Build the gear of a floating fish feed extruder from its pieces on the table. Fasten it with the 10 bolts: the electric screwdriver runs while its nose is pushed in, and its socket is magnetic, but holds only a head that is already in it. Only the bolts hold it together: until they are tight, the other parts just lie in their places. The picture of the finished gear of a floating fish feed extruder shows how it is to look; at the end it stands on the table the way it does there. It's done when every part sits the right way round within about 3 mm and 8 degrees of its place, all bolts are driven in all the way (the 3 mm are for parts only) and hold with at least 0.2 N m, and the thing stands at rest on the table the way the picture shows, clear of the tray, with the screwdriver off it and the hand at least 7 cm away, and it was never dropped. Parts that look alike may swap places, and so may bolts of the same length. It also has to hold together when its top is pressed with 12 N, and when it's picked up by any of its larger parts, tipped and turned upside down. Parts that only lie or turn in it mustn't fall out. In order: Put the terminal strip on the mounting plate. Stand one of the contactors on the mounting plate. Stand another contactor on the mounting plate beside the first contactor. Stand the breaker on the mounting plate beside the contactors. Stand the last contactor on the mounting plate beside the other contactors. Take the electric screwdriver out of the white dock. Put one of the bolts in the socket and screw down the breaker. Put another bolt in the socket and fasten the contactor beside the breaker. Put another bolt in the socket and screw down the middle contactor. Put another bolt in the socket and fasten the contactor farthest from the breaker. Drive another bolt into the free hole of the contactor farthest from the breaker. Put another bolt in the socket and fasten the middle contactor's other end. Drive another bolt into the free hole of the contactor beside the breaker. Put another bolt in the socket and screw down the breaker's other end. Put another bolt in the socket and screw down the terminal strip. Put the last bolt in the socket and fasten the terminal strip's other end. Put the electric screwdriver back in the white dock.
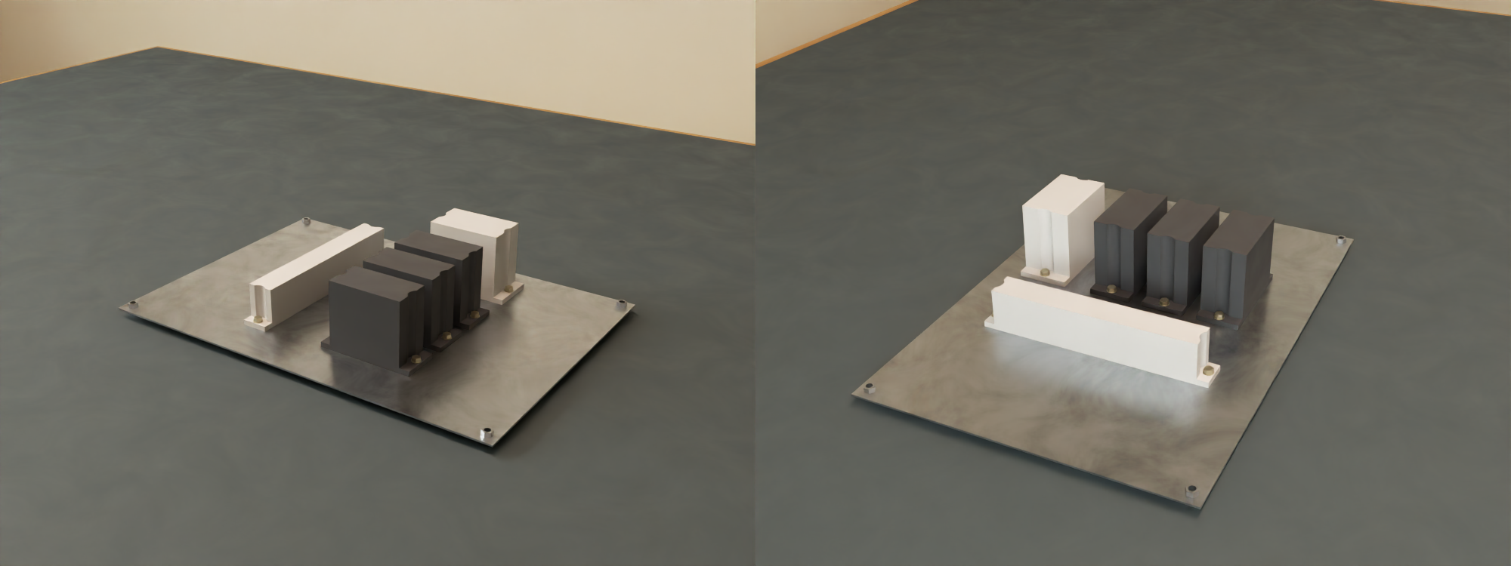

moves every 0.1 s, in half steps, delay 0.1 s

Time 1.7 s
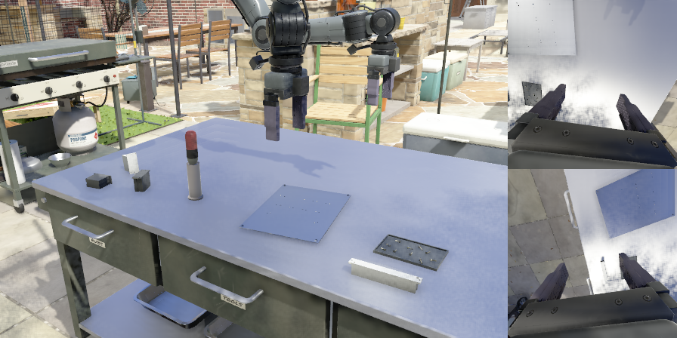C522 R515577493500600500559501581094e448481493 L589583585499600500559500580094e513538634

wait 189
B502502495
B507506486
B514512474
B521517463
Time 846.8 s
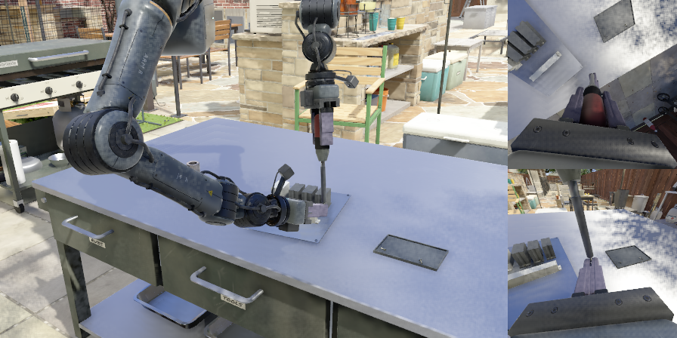C522 R537628501578534552561480423001e440557423 L537590511502597475528476407034e546488593

L500500500498410524500
R500500500500500500500 L502500501499398529500
L502498499499396529500e503536511
Re498498506 L502498499499396529500
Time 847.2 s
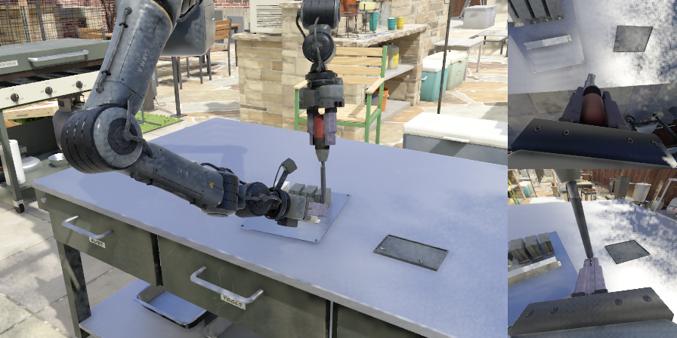C522 R537628501577538551561480423001e441557422 L537590511501597476583485446034e547496596

L500498500497396528500
L500500500497396526500
L500502500498414522500
L501500498499466510500
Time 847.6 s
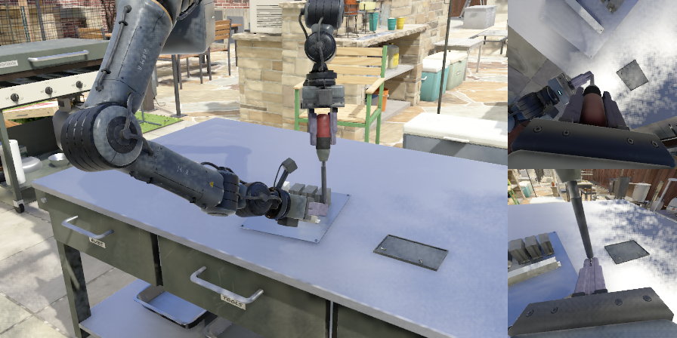C522 R537628501577538551561480423001e440556423 L537590511501597476598505521034e547504598

L502500499499510498500
L502500499500516494500
L500500500
hold
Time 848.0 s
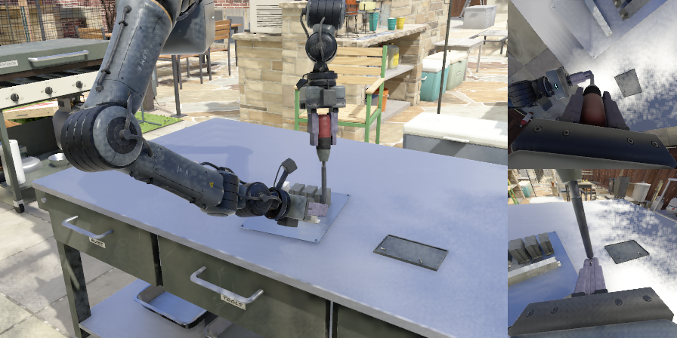C522 R537628501577538551561480423001e440556423 L537590511500597476597505522034e547503598

hold
hold
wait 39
R499500502500500500514
R499500502500500500508
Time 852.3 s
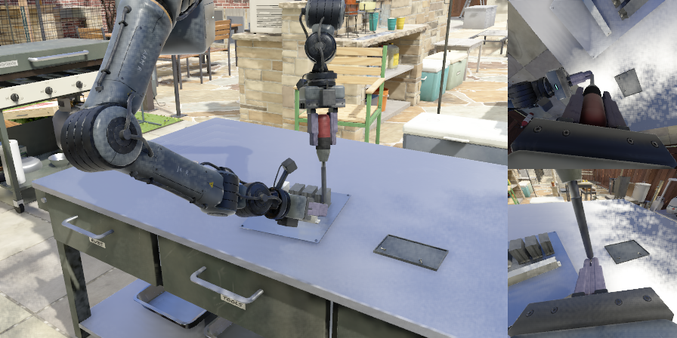C522 R537628501577538551561480423001e440556423 L537590511500597476597505522034e547504598

hold
hold
hold
hold
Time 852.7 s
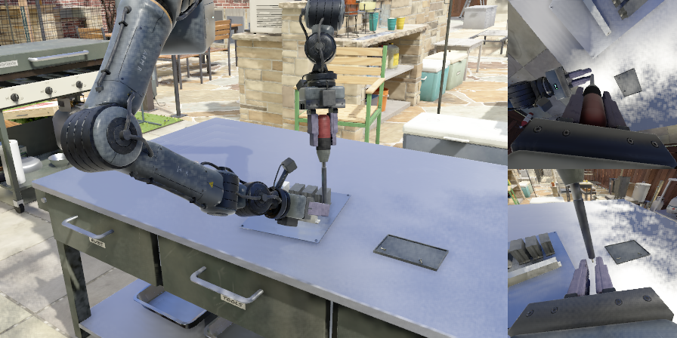C522 R537628501577538551561480423009e440556423 L537591511501597475597505522034e547504598

hold
R501500498
L502496501
L501484504
R498500499 L499470510
R489494493 L492472523504506499500
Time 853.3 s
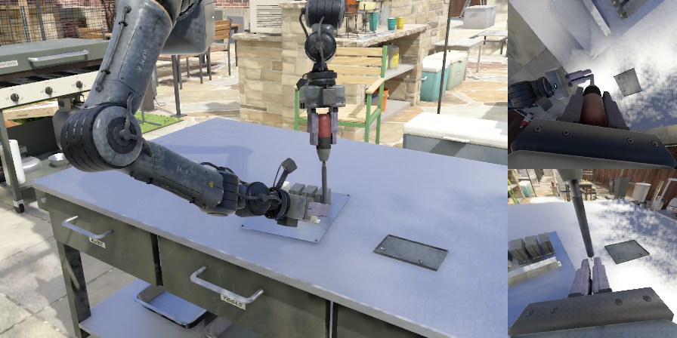C522 R537628501577538551561480423009e440556423 L538588512501597475597505522034e548502600

R481490485503500505500 L480482536509514496500e502472509
R491496485510504523500 L461500552514524493500
R508506492520508541500 L449516567519532492500
R527512499524510550500 L447522577520536493500
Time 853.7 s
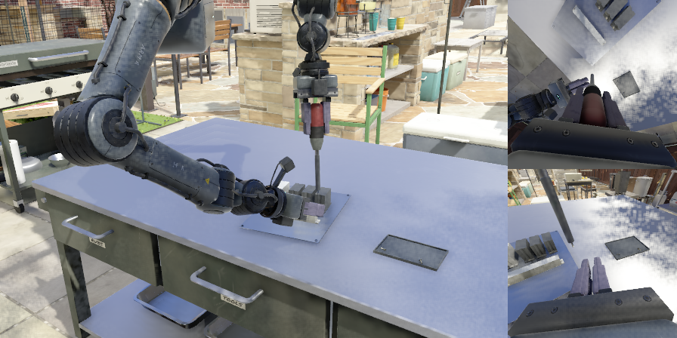C522 R535627499573545552561492421009e442552419 L531587521502599483600500508034e548498601

R536516503523512556500 L446520579520538493500e500474494
R538514504518516557500e552512497 L446520579522538495500e498466483
R536516503518518557500 L447522577521536497500e496460470
R535518501516520556500e560524508 L441526575523536500500e493474463
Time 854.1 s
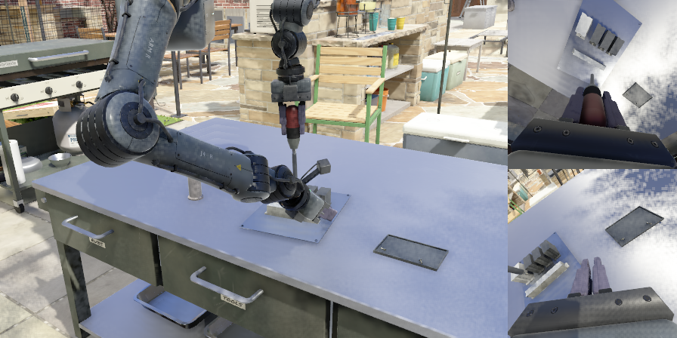C522 R543630499556563554547529417009e453553419 L519592539504600499598496479034e547491598

R537514500512522557500 L444528570521534499500
R533516500510524556500 L459540553516524500500
R534510503508524556500 L477544531513514499500
R535514501504526557500 L494550513509506498500
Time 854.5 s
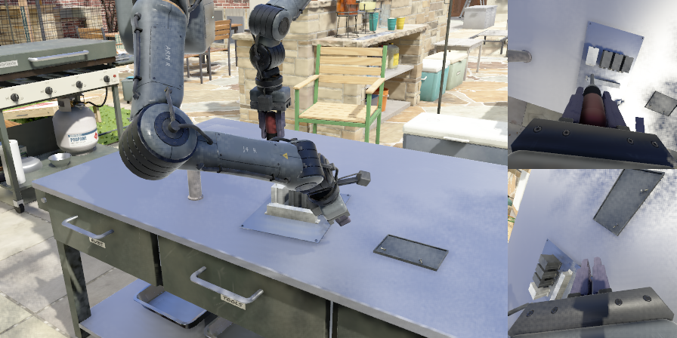C522 R551633499535577552515551415009e468560423 L509600552506599512591500458034e546495590

R535514501500528556500 L501550502505502497500
R532514502498530555500 L503540503
R532516502496532555500 L503526505
R535516501493532552500 L503512503
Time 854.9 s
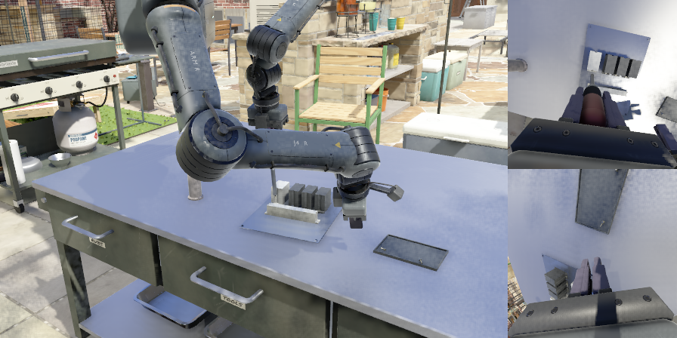C522 R559636499512587547474549417009e489563435 L509610554507599515590500456034e546502588

R532514502489532551500e609480558
R531512502484532552500e618458556
R533512499481532549500e618446564
R531514500483528539500e599448572
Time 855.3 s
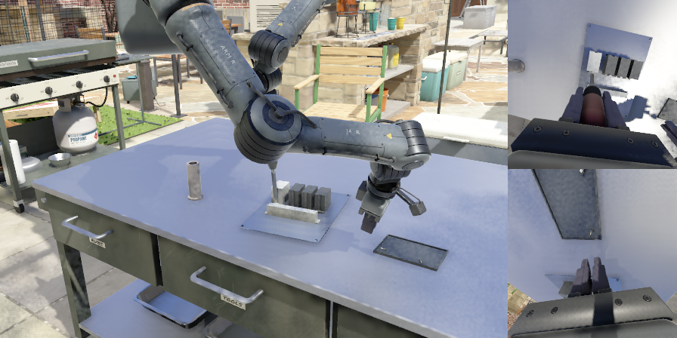C522 R566640500487591539439524424009e514556448 L509611554507599515590500456034e546502588

R525518500486522531500
R517522498486516523500e567458582
R509524496491510512500
R504522491
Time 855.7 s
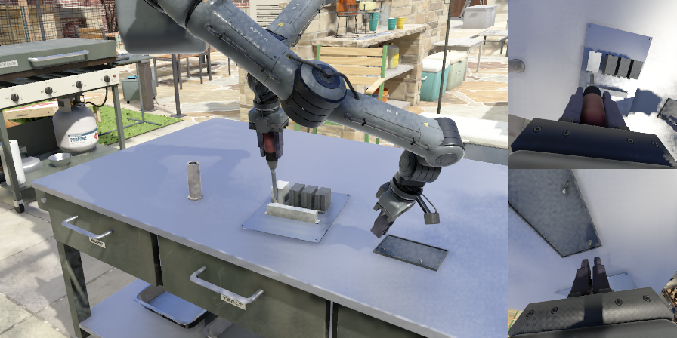C522 R571644500473591533425501434009e528547464 L509611554507599515590500456034e546502588

R498514493
hold
hold
hold
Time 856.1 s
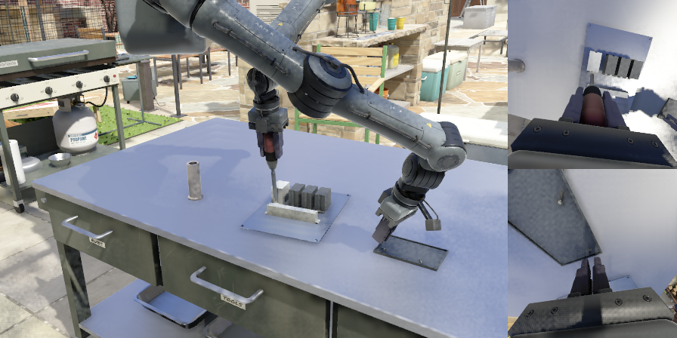C522 R571646499472591532424500434009e529547466 L509611554507599515590500456034e546502588

hold
hold
hold
hold
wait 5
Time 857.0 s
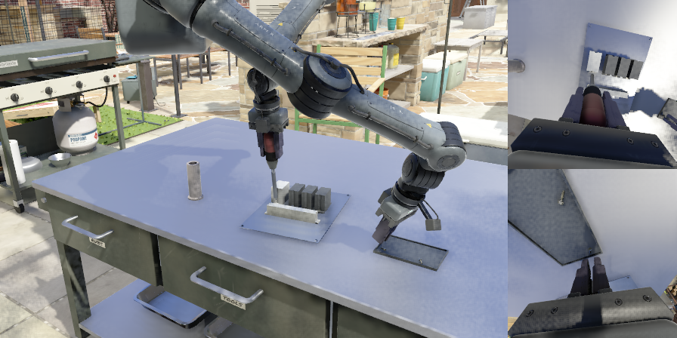C522 R571646499472591532424500434009e529547466 L509611554507599515590500456034e546502588

hold
hold
hold
hold
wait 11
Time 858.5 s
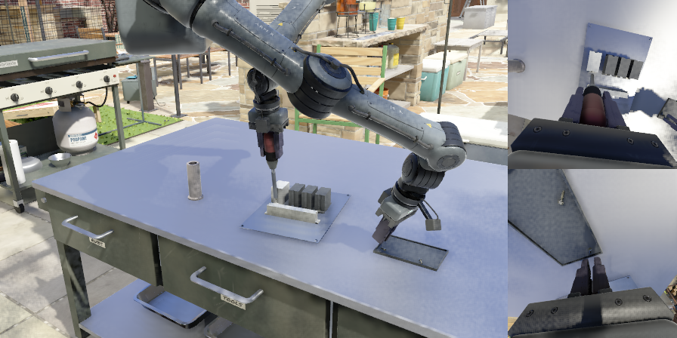C522 R571646499472591532424500434009e529547466 L509611554507599515590500456034e546502588

hold
hold
hold
hold
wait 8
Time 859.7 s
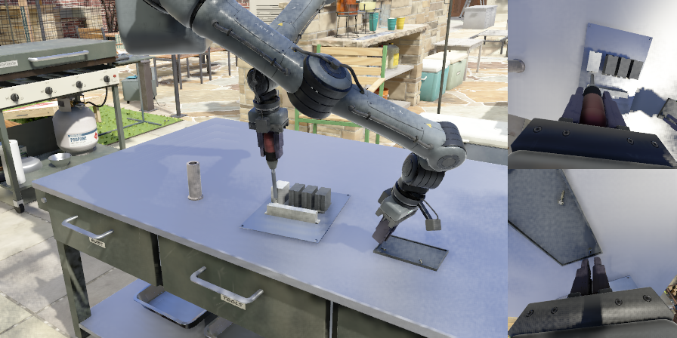C522 R571646499472591532424500434009e529547466 L509611554507599515590500456034e546502588

hold
hold
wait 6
L499500502
L501504504502500501500
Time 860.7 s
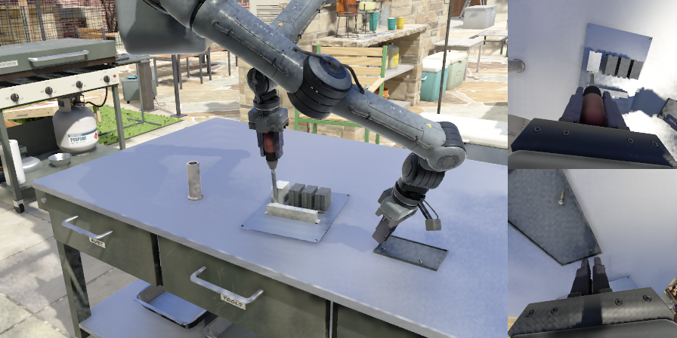C522 R571646499472591532424500434009e529547466 L509611554507599515590500456034e546502588

L500506506e500498500
Re504496507 L500506506
L502506507
L500504506
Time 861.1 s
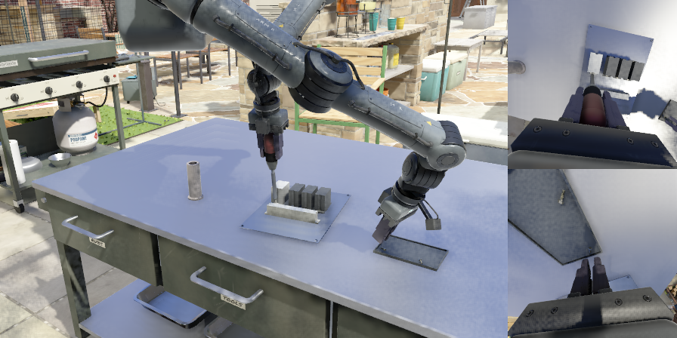C522 R571646499473591532424500434009e529547467 L509613555507598516590500456034e546503588

L501500504
L503504503
R500500500499500502500 L500504500
R500502500 L499502498
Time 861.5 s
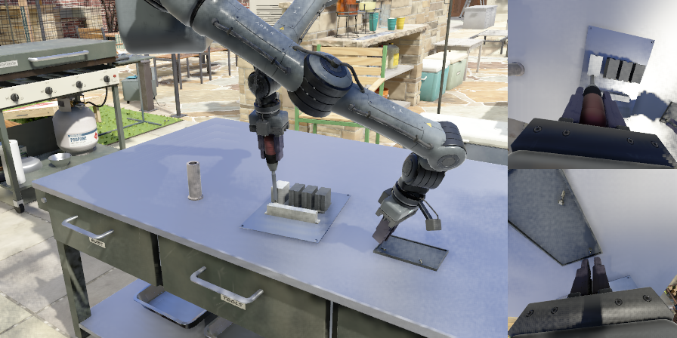C522 R571646499472591532424500434009e529546468 L509614556507598516590500456034e546504589

L499500498
L499500498
L499498498
L500496500
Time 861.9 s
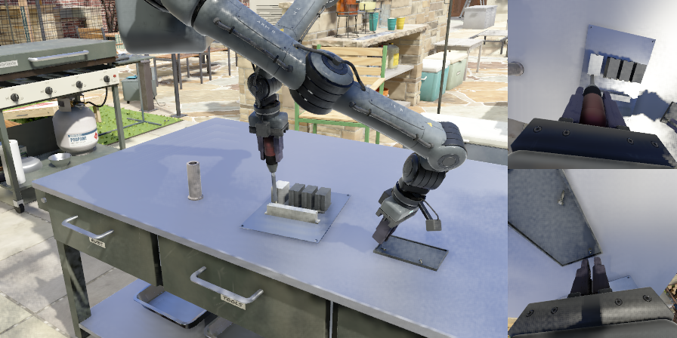C522 R571646499472590532424499435009e530546469 L509614556507598516590500456034e546504588

L503496505
hold
hold
hold
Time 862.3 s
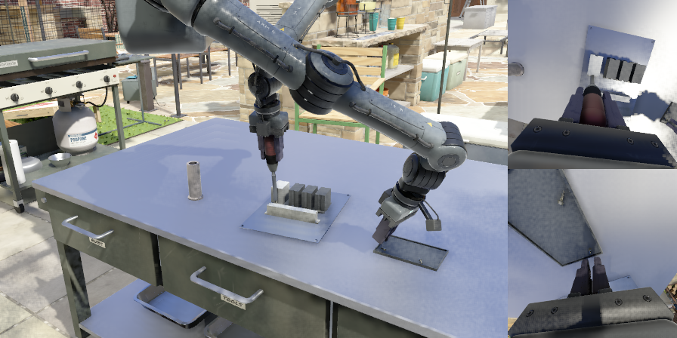C522 R571646499472590532424500434009e530546469 L509614556507599516590500456034e546504589

L499500496
L497500495
L499500498498500501500
L505498505495500503500
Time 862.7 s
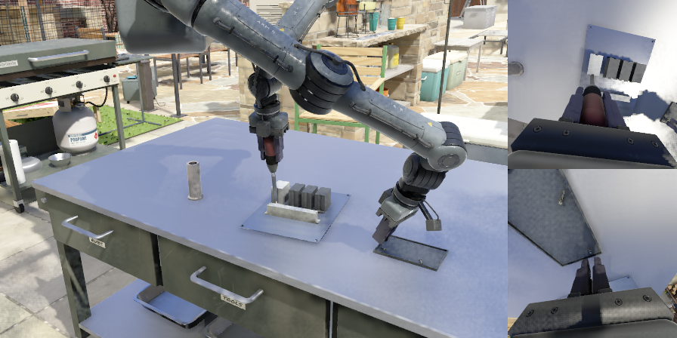C522 R571646499472590532424500434009e530546469 L509614556507599515590500456034e546504589

L509498513491500504500
L508500517490500506500e507490552
Re495506486 L506502516491500504500
L503502511
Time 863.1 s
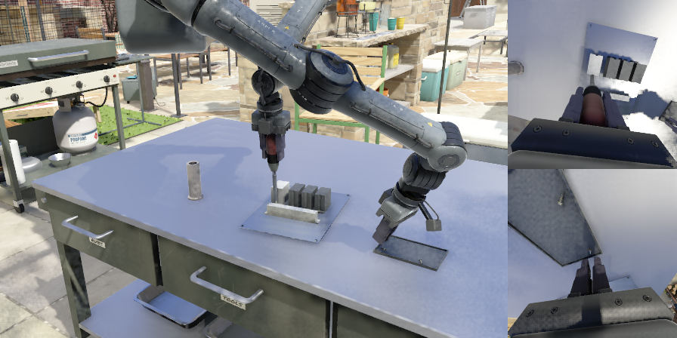C522 R571646499472590532424500434009e529546468 L511614558504600509590501456034e547503600

R497500497
hold
hold
hold
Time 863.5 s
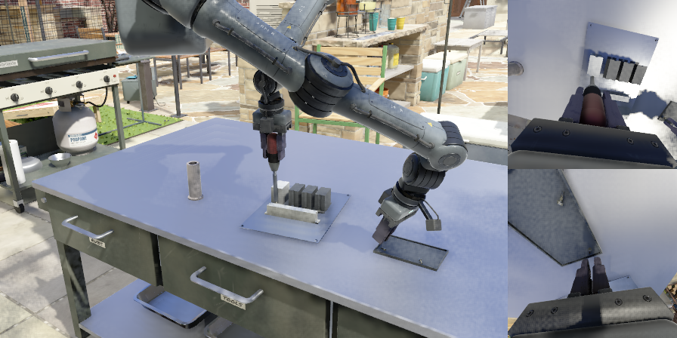C522 R571646499472590532424499435009e529547467 L511614559503600507590500456034e548503601

hold
hold
hold
hold
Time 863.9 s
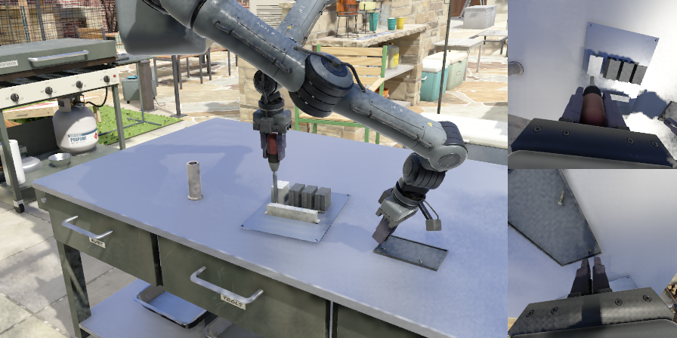C522 R571646499472590532424500434009e529547467 L511615559503600507590500456034e548503601

hold
hold
L500498500502500501500
hold
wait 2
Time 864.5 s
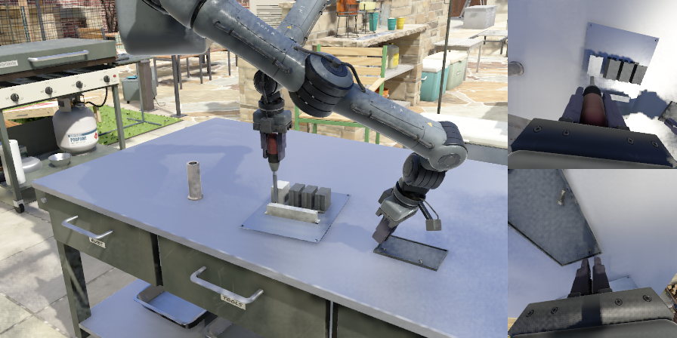C522 R571646499472590532424500434009e529547467 L511614559503600508590500456034e548503600

hold
hold
hold
hold
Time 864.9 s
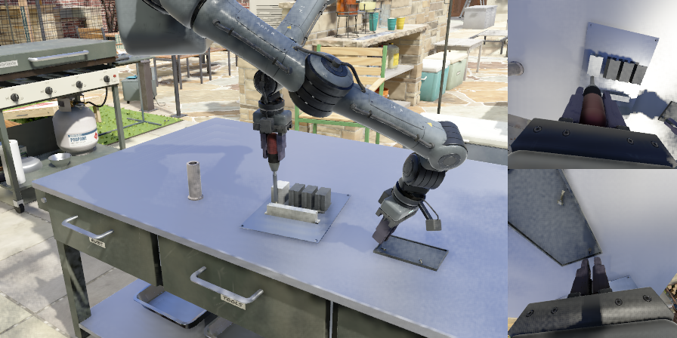C522 R571646499472590532424500434009e529547467 L511614559503600508590500456034e548503600

hold
hold
hold
hold
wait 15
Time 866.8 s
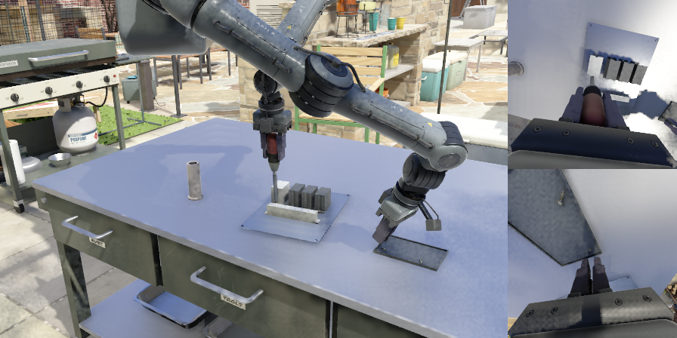C522 R571646499472590532424500434009e529547467 L511614559503600508590500456034e548503600

hold
hold
hold
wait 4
R501506502 L501502502
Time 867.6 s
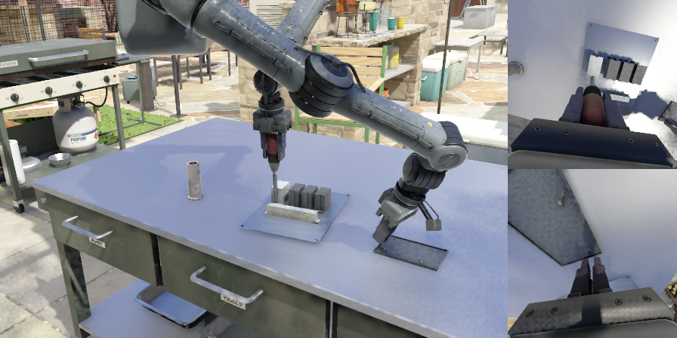C522 R571646499472590532424500434009e529547467 L511614559503600508590500456034e548503600

R501514502 L501504504500500500500
R501516504e510492540 L499504504
R499516502 L499506502
R499514502 L500506500
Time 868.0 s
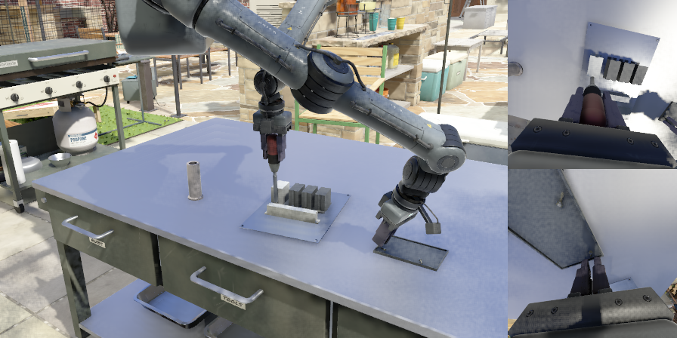C522 R571649499472590532424500434009e531545475 L511616559503600507590500456034e547504601

R499510502500500500503e506496533 L499506502
R502504501500500500503 L499506502
R502500501500500500503
R499502498500500500503
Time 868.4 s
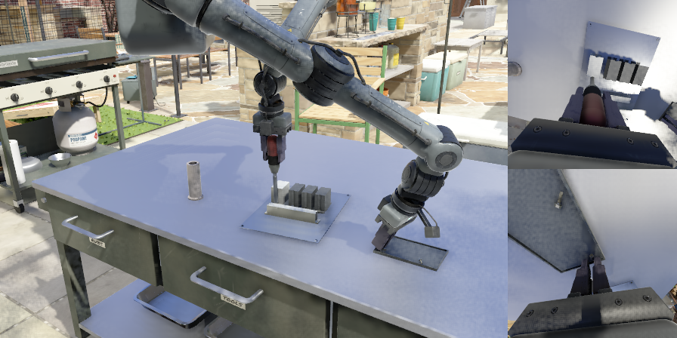C522 R571650500472590532424500435011e532545479 L511616559503600507590500456034e547504601

R500502500500500500495
R499500502
hold
hold
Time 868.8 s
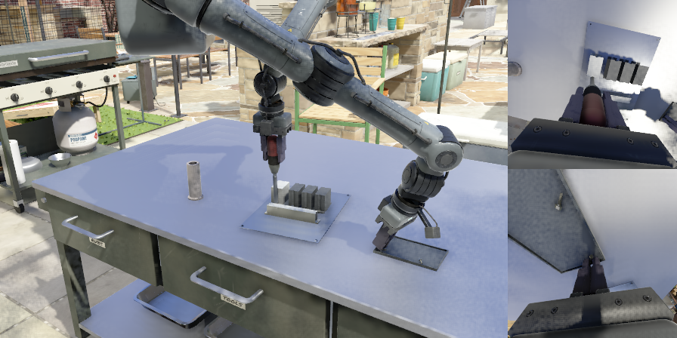C522 R571651500472590532424500435004e532545479 L511616559503600507590500456034e547504601

hold
hold
hold
L499504502
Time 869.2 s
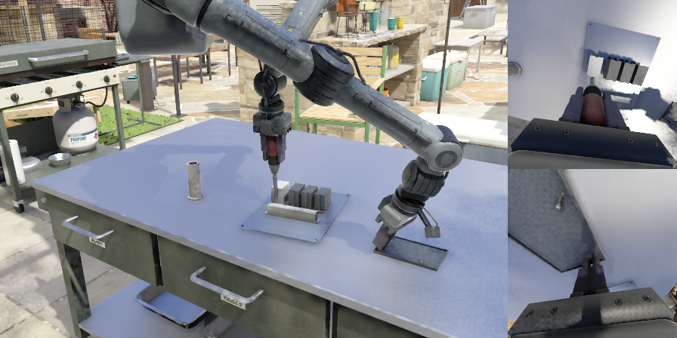C522 R571651500472590532424500435004e532545479 L511616559503600507590500456034e547504601

R498502501
R490510506496498499500e487516463
R501506498489500493500
R512500487485502486500e463532422 L498504501
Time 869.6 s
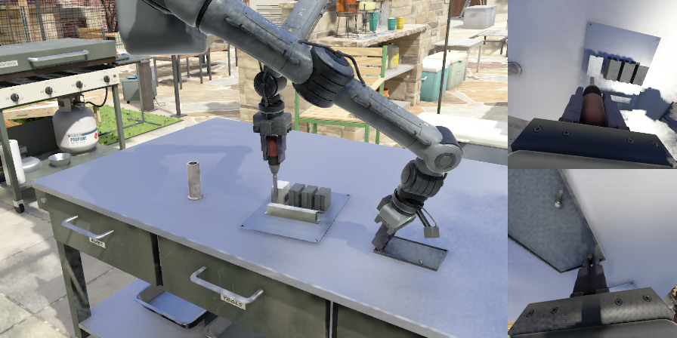C522 R571651500472591530425499434004e529547471 L511616559503600507590500456034e547504601

R515500483484502483500
R512500487485500486500 L500504500
R508502492485500486500 L501506502
R506504493487500488500 L499504502499500502500
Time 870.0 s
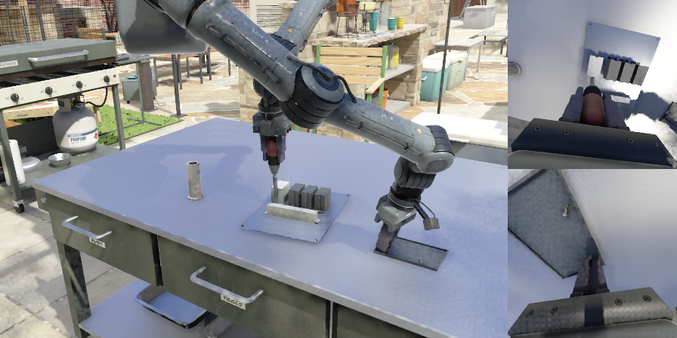C522 R574651497484597518424500435004e523552461 L511616559503600507590500456034e547505601

R503504495488500491500
R502502499494500492500 L498506499
R500502500497500497500 L500506500
R500502500495500497500
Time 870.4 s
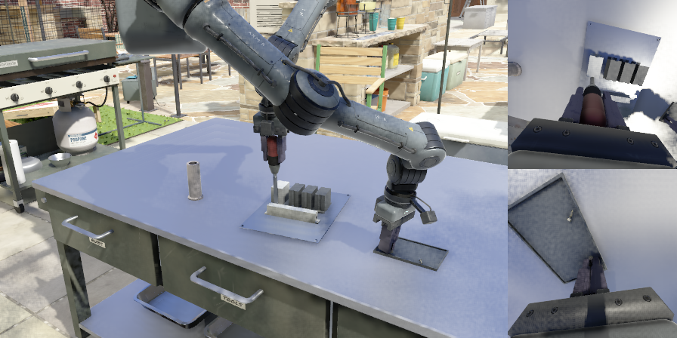C522 R574652496490599511424500435004e521553459 L511617559503600507590500456034e547505601

R501502504493500494500
R498506501492500492500
R496506501492500492495
L498504501
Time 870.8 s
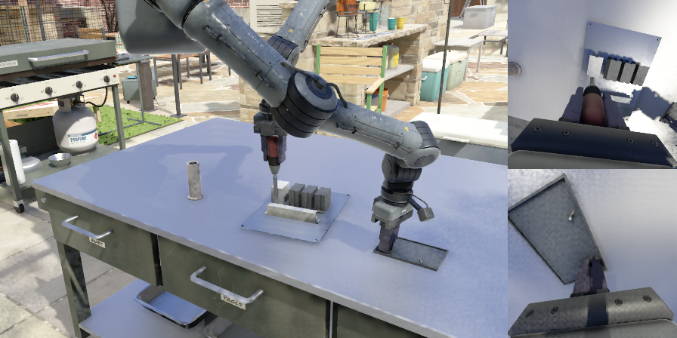C522 R575652496495600506424500435004e520554457 L511617559503600507590500456034e547505601

R496504499498500499500
hold
R496504501
hold
